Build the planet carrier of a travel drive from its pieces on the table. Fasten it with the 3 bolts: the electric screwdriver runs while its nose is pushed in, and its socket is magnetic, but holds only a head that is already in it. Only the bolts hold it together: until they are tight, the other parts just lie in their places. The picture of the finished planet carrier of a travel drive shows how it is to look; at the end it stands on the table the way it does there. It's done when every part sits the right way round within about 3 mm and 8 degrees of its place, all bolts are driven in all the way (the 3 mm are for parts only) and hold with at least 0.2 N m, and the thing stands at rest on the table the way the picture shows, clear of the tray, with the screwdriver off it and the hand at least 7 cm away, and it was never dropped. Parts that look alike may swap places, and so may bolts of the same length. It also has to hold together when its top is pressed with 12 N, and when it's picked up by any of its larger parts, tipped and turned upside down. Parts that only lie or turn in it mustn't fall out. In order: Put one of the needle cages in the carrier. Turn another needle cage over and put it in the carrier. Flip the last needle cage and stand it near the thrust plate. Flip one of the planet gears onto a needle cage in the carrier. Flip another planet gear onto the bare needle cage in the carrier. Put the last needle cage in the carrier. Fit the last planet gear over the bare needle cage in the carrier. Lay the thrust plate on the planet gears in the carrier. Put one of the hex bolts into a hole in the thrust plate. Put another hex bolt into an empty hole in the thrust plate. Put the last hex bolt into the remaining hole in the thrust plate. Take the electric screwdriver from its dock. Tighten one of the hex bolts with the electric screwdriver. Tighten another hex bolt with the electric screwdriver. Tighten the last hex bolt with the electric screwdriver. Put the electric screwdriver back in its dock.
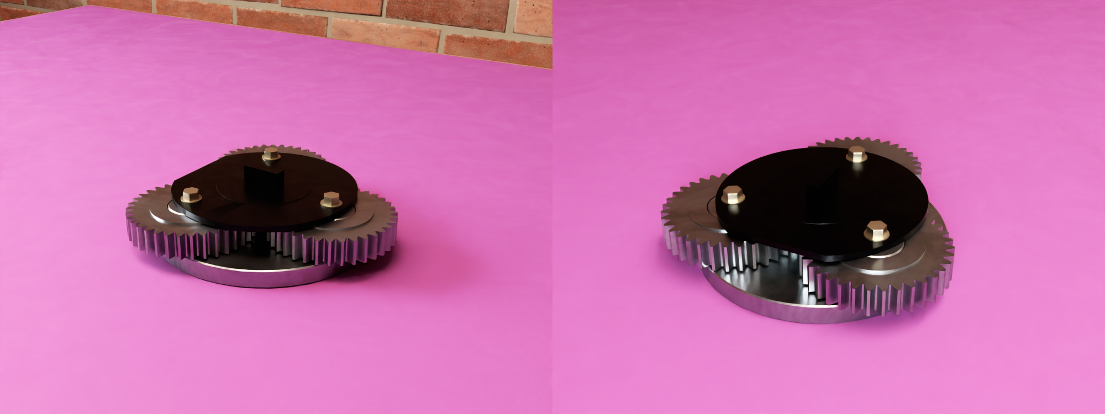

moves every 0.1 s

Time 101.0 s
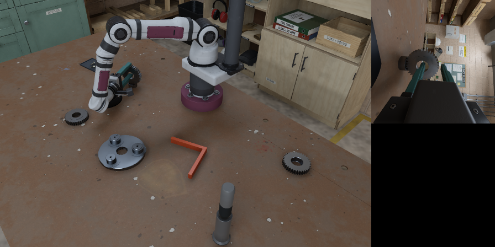C540 R444670536533501594499400501041

hold
hold
hold
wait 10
R500500500
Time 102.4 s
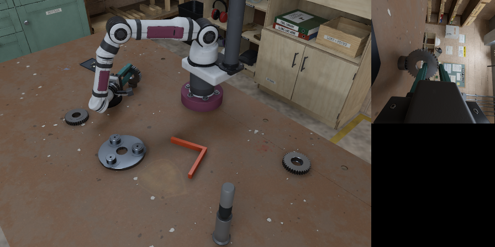C540 R444670536533500594499400501029

R500498500
R500493500
R500487499500500501500
R500483493498500505500
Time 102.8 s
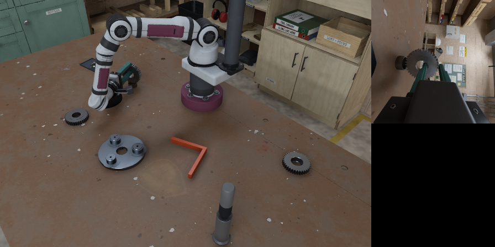C540 R444668536533502594500400502029

R500483485496501510500
R500488475493502517500
R500495467490504523500
R500501461487505526500
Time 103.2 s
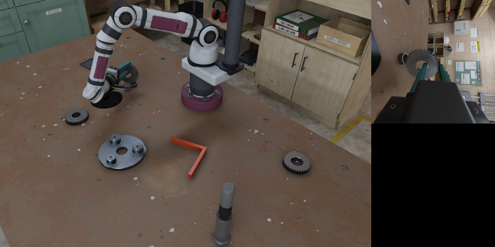C540 R444663526533519593523403512029

R500505458486507528500
R499506456486509528500
R499505455486511528500
R500505456485513526500
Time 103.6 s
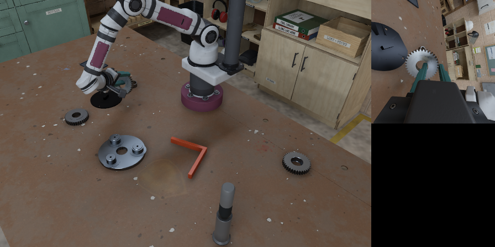C540 R443665509529549582560424525029

R502506456484514526500
R503507454484516525500
R503507452484517523500
R502508450483518522500
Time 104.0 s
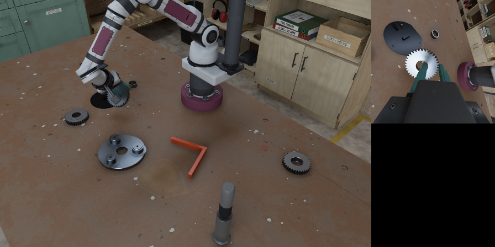C540 R444668490522575563586455523029

R502509449482520521500
R503507449481521519500
R504505449481522518500
R505504448481523516500
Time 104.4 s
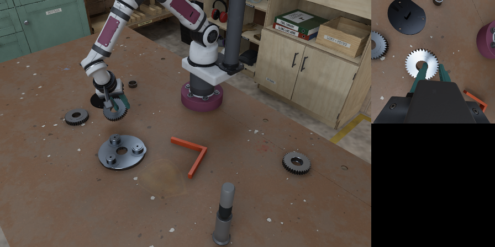C540 R446671472515591540598481507029

R504504447480523514500
R504504450481521512500
R504504456483519510500
R502504468487515507500
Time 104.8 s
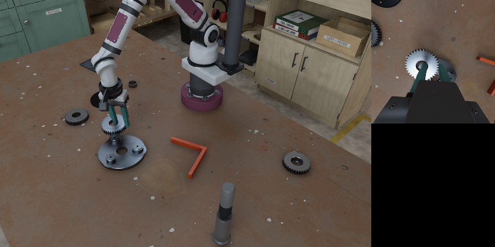C540 R448674452504599512598498479029

R500505479491510504500
R500505489
R499504496
hold
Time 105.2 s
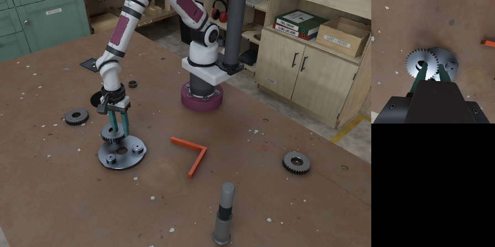C540 R448677444501600501595500468029

R499499500500501501500
R500498500
R500498500500500501500
hold
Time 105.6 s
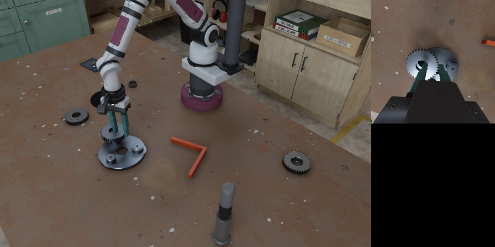C540 R448677444500600500594500467029

hold
hold
R500499500
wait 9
R499500500500500499500
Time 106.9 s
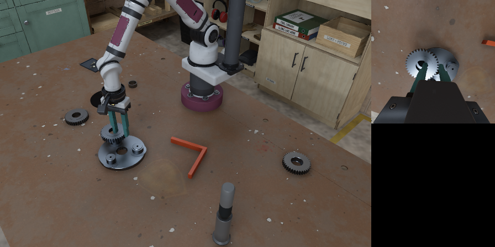C540 R448677444500600500595500467029

R498502500499500496500
R498504501498500494500
R498503502497500494500
R498502501498500496500
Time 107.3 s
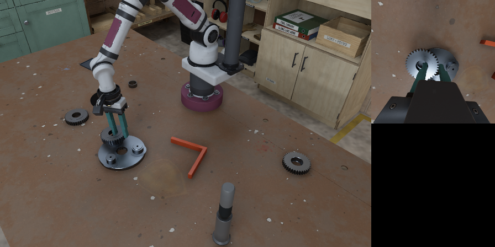C540 R447679444509600497594491468029

R499502500
R500502499
R500502499
R500501499
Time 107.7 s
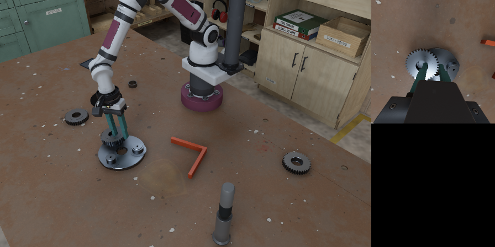C540 R447680444509600497594490468029

R500502499
R501502498
R502501498
R502501498
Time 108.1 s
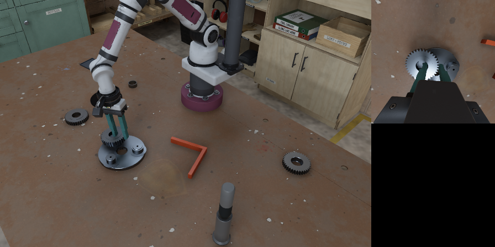C540 R448681444509600497594491468029

R502501498
R501500499
R501500500
R501500501500500501500
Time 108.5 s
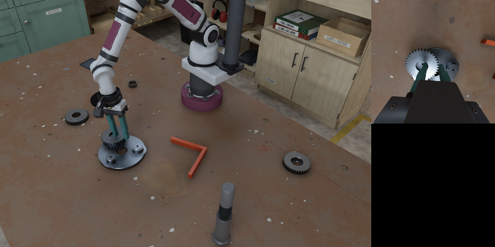C540 R448681444509600497594491468029

R502500502500500502500
R501500502501500503500
R501500501502500503500
R501500501503501504500
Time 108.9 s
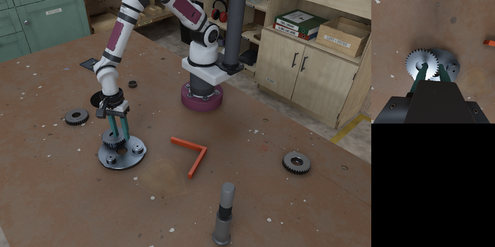C540 R448682444504600498595495468029

R501501500503501506500
R500501500502500505500
hold
R500500500
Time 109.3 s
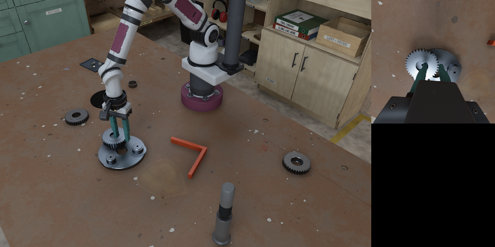C540 R448683444499600500595501468029

hold
hold
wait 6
R500499500500500500508
hold
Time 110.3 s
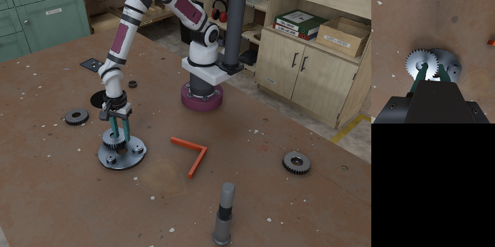C540 R448683444500600500595500468029

R500500500500500500514
hold
R500501501500500500494
hold
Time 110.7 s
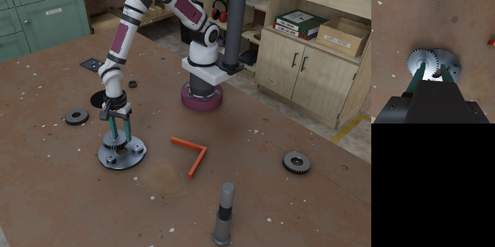C540 R448683444499600500595501468039

hold
R500500500
hold
R500498500
R500494500
R500489500500500500504
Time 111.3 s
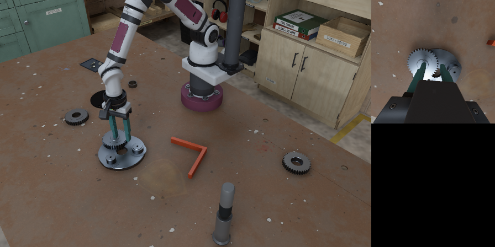C540 R448682444499600500595501468037

R500487500
R500486500
R500487500500500500497
R500489499
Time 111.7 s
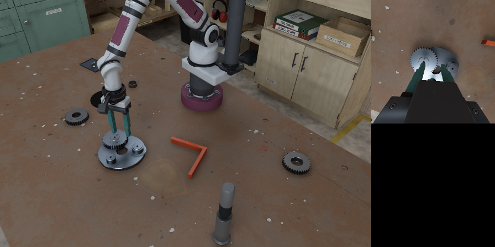C540 R448677444499600500595501468041

R500493500
R500497500
R500499500
hold
hold
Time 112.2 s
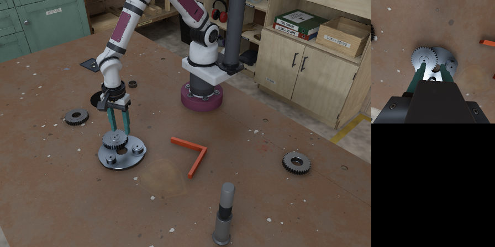C540 R448674444499600500595501468038

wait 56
R503500499500498500506
R509500496500493500500
R518501492500486500500
R529501488500477500500
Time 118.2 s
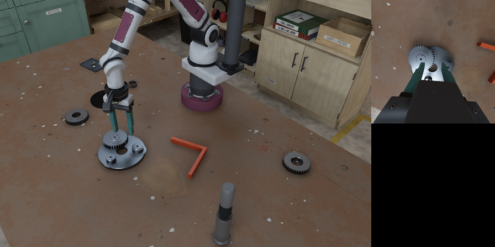C540 R452674442499600500597501477044

R539502485500469499500
R546502484500464499500
R549502484500462499500
R551502483500461499500
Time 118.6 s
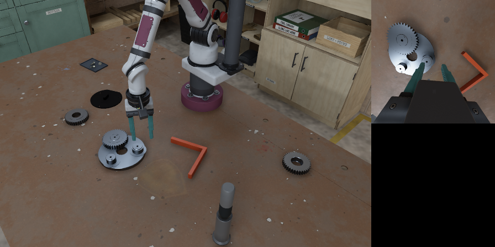C540 R469675436499600500597501525044

R551502484500461499500
R551502486500461499500
R552502488500461498500
R554503489500462498500
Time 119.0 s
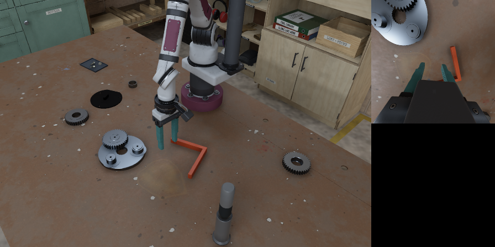C540 R489676429498600500569501572044

R555503489500462498500
R554503489500462498500
R554502490500462498500
R554501492500462498500
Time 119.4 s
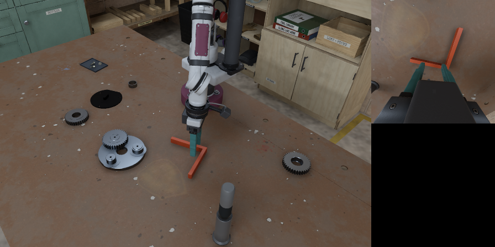C540 R511677424499600500522500598044

R554500494500463499500
R553500495500463499500
R553500494500462498500
R556501492500462498500
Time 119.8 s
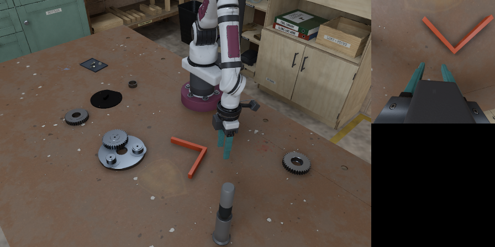C540 R530677422498600500476500597044

R557502493500462498500
R555502497500462498500
R553501499500462498500
R553500501500462499500
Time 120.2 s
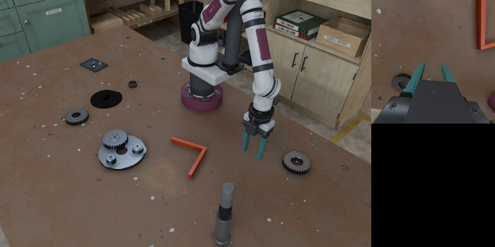C540 R556678419499600499425500566044

R553501502501463499500
R551502503501464499500
R545504503500469498500
R535505503500476498500
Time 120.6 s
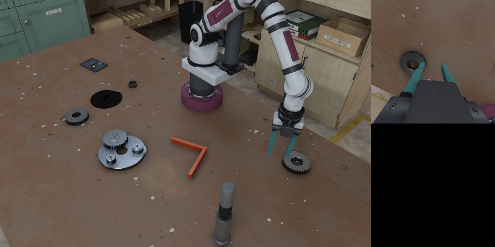C540 R576679420499600500402499522044

R523505502500484499500
R512505500500492499500
R504504500500497499500
hold
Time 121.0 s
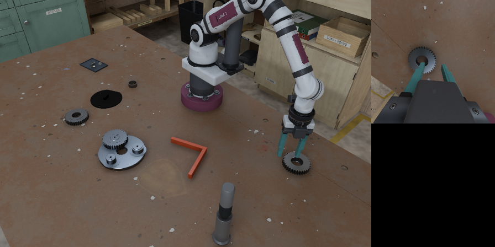C540 R582680420500600500400500507044

hold
hold
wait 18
R500501500
R501503500
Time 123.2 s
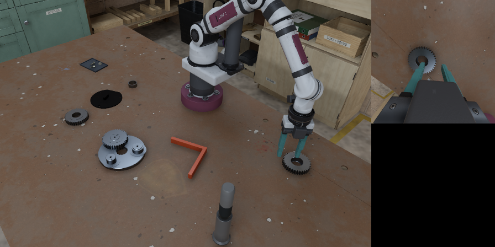C540 R582681420500600500400500507044

R501506500
R502509499
R502511498
R501513499
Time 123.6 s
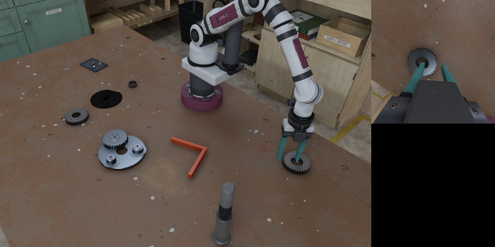C540 R583684420500600500400500507044

R500513499
R500511500
R500508500
R500506500
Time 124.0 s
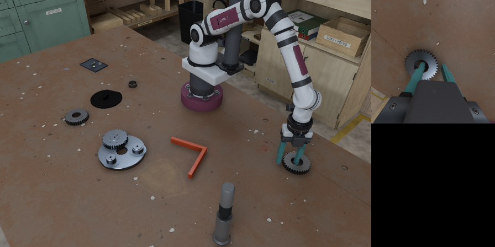C540 R583689420500600500400500507044

R499504500
hold
hold
R500500500500500500460
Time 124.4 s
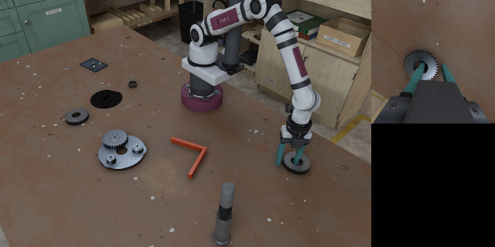C540 R583690420500600500400500507044

R500500500500500500460
R500500500500500500460
R500500500500500500465
R500500500
hold
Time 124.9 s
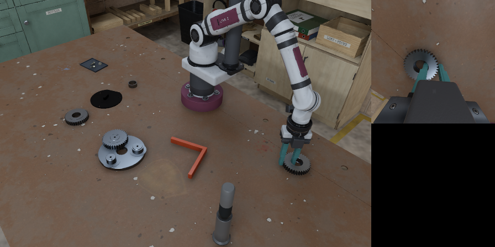C540 R583690420500600500400500507026

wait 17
R500498500
R500495500
R500488500
R498482499500501499500
R489478494502503499500
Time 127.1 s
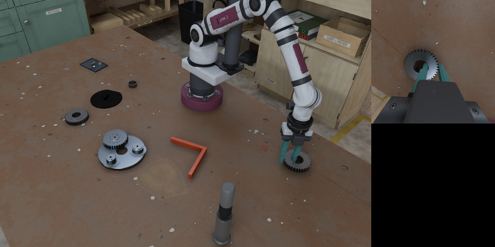C540 R583687420500600500400500507026

R479478489504505498500
R467484484506507498500
R457491481507508498500
R450493480507509498500
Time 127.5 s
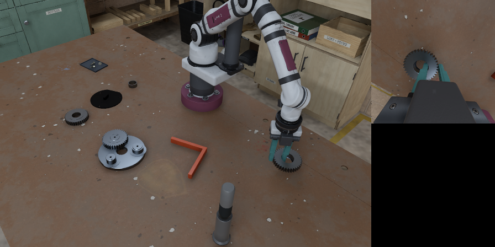C540 R570680414503600508401502516026

R447492481507510499500
R446492485508510499500
R447493488509510499500
R447492491509510499500
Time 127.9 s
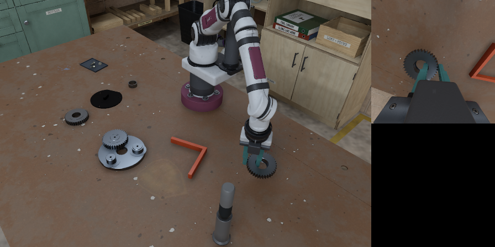C540 R548677408507598519405501530026

R446490494509510500500
R445490497509510501500
R445491498509510501500
R445494501509510501500
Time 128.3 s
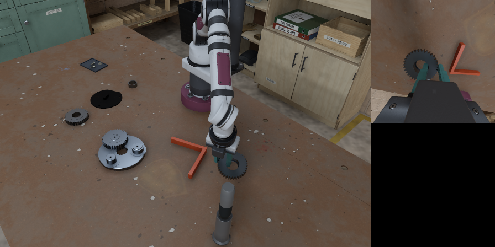C540 R526674407511595531410496543026

R445495503509510501500
R445494508510510501500
R445493512510510501500
R447494515510510502500
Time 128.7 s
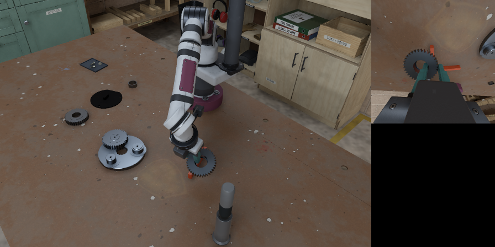C540 R503672410515590542417489554026

R448495518511510503500
R450494521511510503500
R450493523511509503500
R450493525512509503500
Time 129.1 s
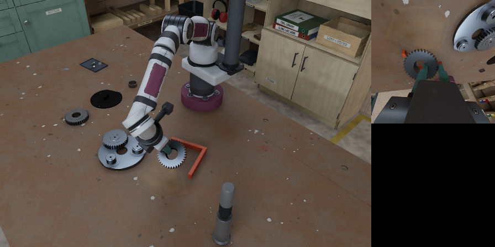C540 R483670419519583552425477563026

R451493528512509503500
R452493532512509504500
R453493535512509504500
R456494537513509505500
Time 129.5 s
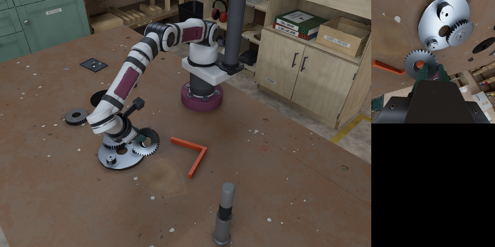C540 R463667432522575563435463567026

R460495539513508505500
R464495542513508505500
R467495545514508505500
R469496546514508506500
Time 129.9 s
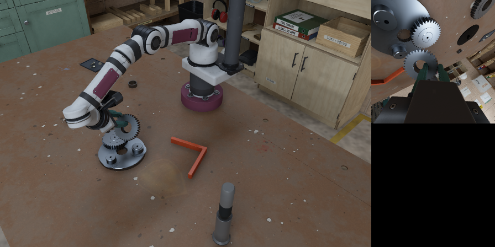C540 R450666446525565571445449566026

R470497547514507506500
R473495549514507506500
R477493550515506507500
R481492552515506507500
